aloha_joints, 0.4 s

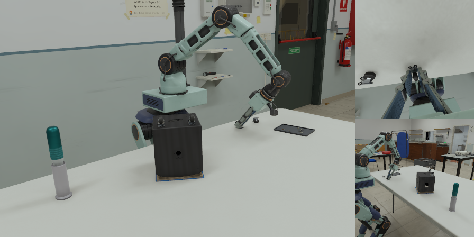R joints -16 50 6 93 -1 77 7, 358 142 785, -62 -17 -77, 27 -96 0, 19. Torso joints 279. Base. Camera 1296 -863 1216, -79 55 -28, 58 81 -5
[-0.286, 0.878, 0.109, 1.622, -0.011, 1.339, 0.123, 0.14, 0.279, 0.000, 0.000, 0.000]

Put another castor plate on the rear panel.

[-0.283, 0.766, 0.097, 1.672, -0.058, 1.348, 0.100, 0.00, 0.279, 0.000, 0.000, 0.000]
